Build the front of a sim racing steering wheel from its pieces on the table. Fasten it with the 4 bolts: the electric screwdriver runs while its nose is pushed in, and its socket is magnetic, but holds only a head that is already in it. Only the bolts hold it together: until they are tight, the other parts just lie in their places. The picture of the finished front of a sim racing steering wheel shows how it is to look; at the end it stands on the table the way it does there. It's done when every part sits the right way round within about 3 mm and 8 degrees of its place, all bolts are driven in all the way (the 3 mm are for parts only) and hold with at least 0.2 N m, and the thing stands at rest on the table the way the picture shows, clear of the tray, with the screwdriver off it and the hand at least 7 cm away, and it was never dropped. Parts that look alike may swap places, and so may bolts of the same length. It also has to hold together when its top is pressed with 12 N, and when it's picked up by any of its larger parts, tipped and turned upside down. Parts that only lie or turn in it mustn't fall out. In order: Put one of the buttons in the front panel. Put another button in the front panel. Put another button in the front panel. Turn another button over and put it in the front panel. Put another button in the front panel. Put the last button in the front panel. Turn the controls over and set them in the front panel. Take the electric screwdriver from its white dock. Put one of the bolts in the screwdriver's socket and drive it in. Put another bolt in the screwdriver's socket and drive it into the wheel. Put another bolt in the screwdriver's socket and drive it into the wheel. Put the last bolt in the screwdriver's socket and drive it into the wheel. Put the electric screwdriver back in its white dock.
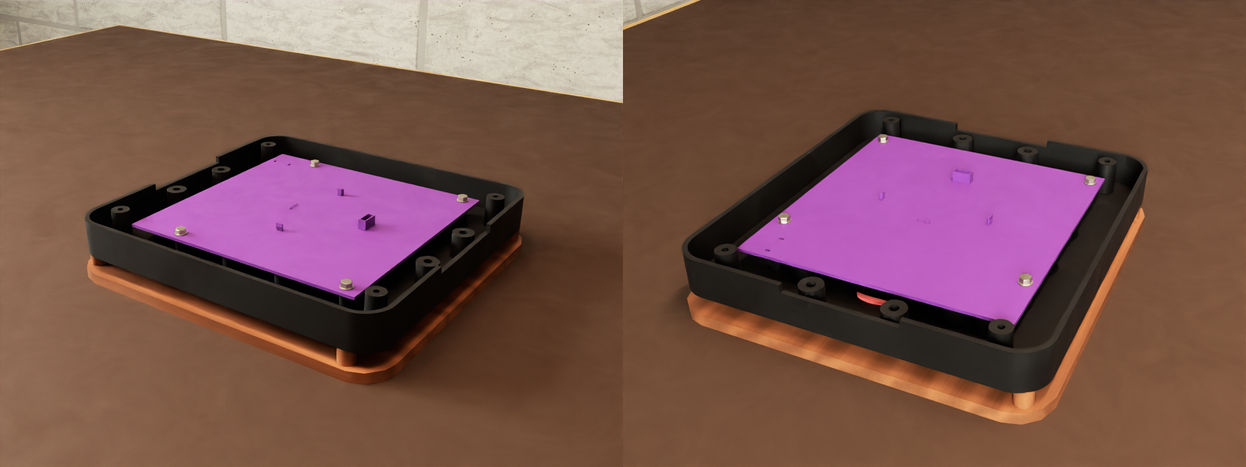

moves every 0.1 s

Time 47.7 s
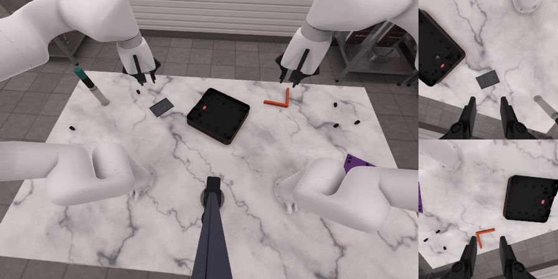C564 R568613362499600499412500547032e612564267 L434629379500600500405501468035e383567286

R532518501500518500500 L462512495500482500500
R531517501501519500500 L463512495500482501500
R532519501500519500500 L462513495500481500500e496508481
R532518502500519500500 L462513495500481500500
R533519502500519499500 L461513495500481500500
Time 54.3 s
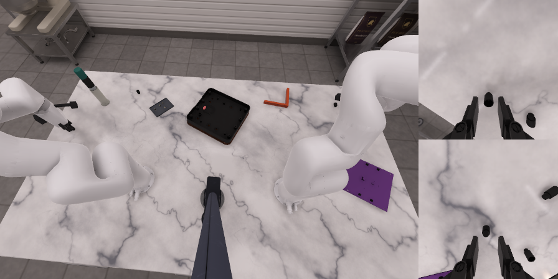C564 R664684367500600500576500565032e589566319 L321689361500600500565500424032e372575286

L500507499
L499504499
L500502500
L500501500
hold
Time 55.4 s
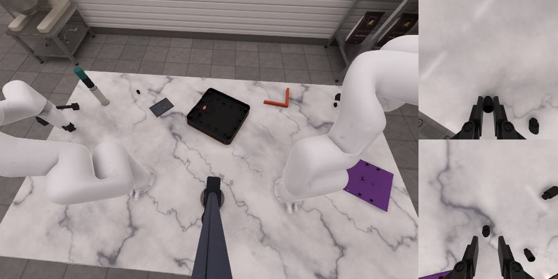C564 R664684367500600500576500565032e590566319 L321692361500600500565500424016e371576286

hold
hold
hold
hold
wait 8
L500497500
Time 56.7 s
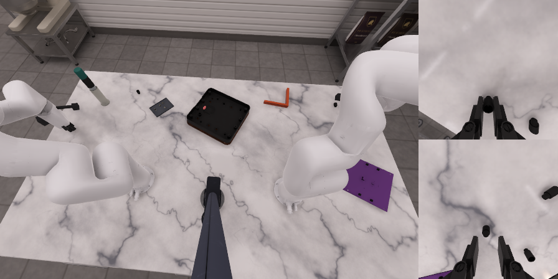C564 R664684367500600500576500565032e590566319 L321692361500600500565500424015e371576286

L500494500
L500487500
L500480500
L500472501
L502467501e519486499
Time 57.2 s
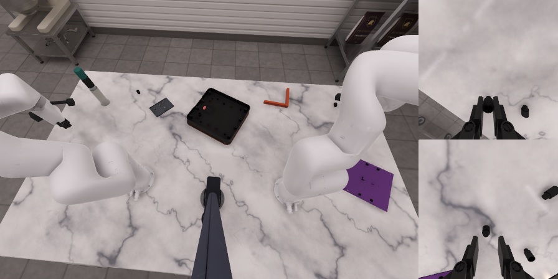C564 R664684367500600500576500565032e590566319 L321682361499600500565501424015e375573284

L508469501
L518474503
L531485505
L541492508
L548498508
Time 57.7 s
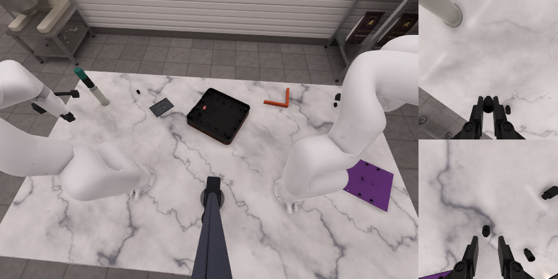C564 R665682367500600500576500565032e591564319 L337670364499600500565500424015e389563285

L549500509
L552501510
L553501510
L552500510
L553499511
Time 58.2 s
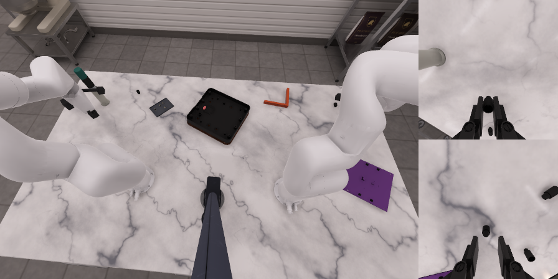C564 R664684367500600500576500565032e590566319 L360672368499600500565500424015e397562282

L553498512
L552499510
L552499510
L553500511e498500502
L550500510
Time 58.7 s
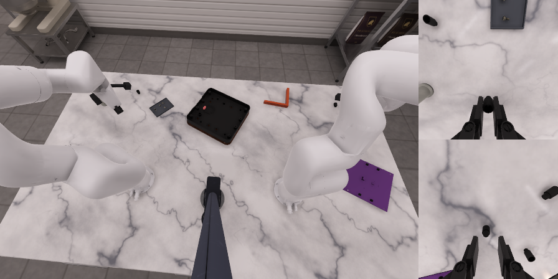C564 R664684367500600500576500565032e589566319 L391672375499600500565500424015e398562280

L550500509
L551500510
L549501511
L551501511
L550500510
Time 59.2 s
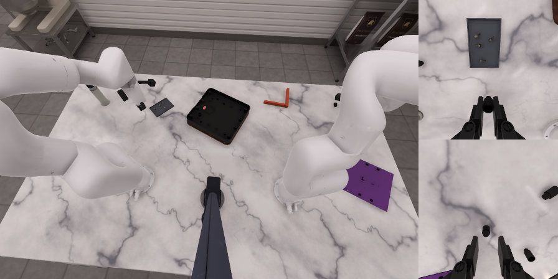C564 R664684367500600500576500565032e590566319 L415672379500600500565500424015e401560288

L551499510
L551500509
L551501510
L552500511
L553500510
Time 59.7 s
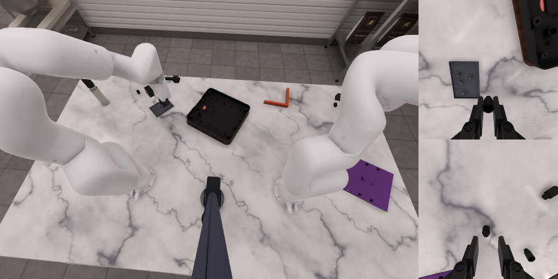C564 R664684367500600500576500565032e589566319 L445672385500600500565500424015e411557299

L552500509
L551501509
L552500511
L551500511
L553499510
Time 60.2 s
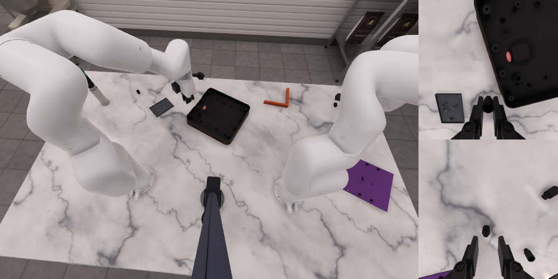C564 R665682367500600500576500565032e591564319 L471670390500600500565500424015e429556309

L551499509
L551499510e534510511
L551499510
L553499511
L551500510
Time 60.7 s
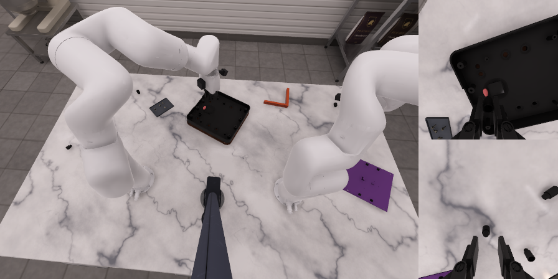C564 R664684367500600500576500565032e589566319 L500672396500600500565500424015e445564315

L549502509
L540506508
L532512507
L520520504
L510524503
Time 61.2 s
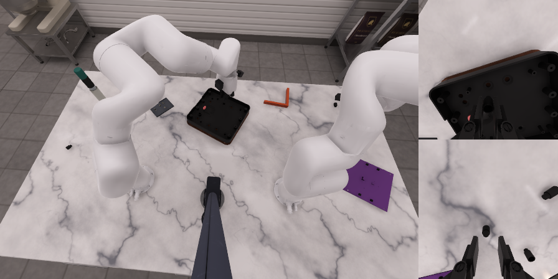C564 R664684367500600500576500565032e589566319 L517678399500600500565500424015e458573322

L503523503
L499519501
L499512501
L499508500
L500505500
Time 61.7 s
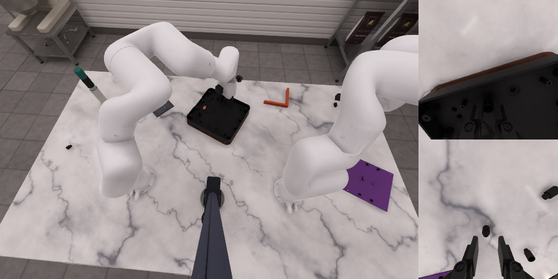C564 R664684367500600500576500565032e590566319 L517686400500600500565500424015e461576324

hold
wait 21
L500501499
L501502499
L501504499
L501505500
